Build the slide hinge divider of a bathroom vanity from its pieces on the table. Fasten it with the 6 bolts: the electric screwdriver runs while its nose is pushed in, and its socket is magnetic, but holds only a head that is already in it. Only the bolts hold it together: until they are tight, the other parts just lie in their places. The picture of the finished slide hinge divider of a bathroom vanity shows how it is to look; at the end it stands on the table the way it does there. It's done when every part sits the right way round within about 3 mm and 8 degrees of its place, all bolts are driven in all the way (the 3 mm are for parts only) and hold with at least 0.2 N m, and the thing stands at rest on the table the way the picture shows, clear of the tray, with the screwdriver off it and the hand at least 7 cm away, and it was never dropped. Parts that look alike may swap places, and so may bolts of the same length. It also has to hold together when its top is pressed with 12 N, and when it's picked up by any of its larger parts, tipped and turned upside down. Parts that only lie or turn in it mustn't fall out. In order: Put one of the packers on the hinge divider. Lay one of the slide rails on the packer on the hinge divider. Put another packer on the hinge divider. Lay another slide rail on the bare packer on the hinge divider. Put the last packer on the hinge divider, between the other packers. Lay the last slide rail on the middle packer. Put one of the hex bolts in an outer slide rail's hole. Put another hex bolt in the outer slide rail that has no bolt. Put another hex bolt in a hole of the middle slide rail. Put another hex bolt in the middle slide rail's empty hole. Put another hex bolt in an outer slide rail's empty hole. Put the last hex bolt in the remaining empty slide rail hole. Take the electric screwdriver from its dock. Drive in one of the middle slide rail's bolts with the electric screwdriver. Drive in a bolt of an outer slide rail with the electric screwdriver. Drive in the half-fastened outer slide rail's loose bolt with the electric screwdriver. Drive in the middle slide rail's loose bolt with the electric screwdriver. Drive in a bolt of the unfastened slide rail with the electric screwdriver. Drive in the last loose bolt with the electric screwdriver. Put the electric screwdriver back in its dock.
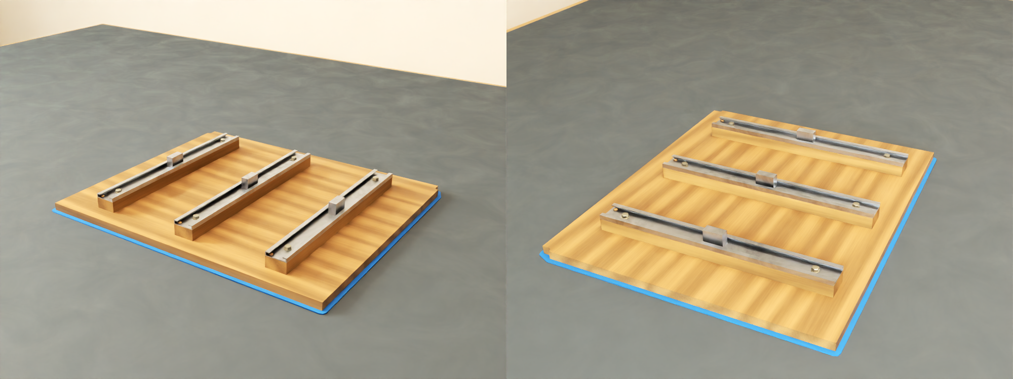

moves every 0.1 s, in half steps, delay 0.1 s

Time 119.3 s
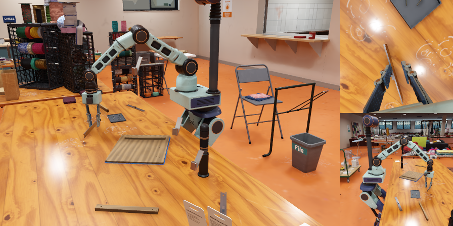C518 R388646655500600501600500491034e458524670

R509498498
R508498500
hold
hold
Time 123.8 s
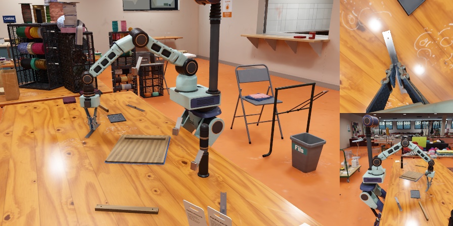C518 R387649647501600502600500491006e457529666

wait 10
R500494500
R500488500
R500476500
R502464499
R505456497500496500500
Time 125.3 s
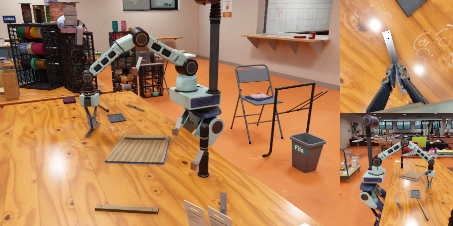C518 R387646647501600502600500491006e458527666

R510454492500492500500
R521460489500488500500
R533468483500484498500
R544478480500476498500
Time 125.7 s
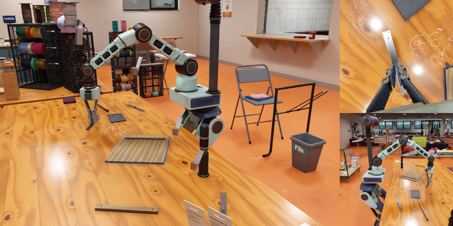C518 R390637646500600502600500496006e462521667

R553488478500470500500
R560494473500466500500
R563496470502464499500
R563498470500464498500
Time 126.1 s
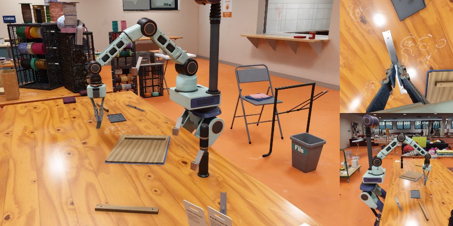C518 R401634640500600502598500518006e469514667

R563498470500464498500
R563498470500462500500
R565498468500462500500
R565498468500464498500
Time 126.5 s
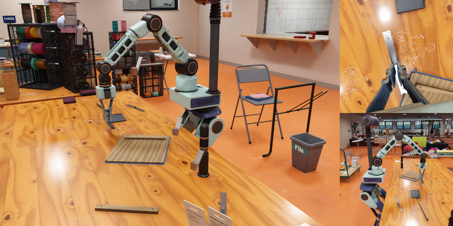C518 R415633633499600502589500545006e476509666

R563498468500462498500
R563498468500462498500
R567496469500464498500
R565494468500464500500
